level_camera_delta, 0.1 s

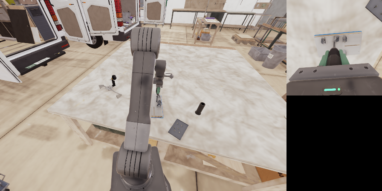R 121 580 681, 1 100 0, -4 0 -100, 32. Base. Camera 736, 0 68 73, 100 0 0

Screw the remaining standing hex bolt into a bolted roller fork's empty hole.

R500500499500500500490 B500500500
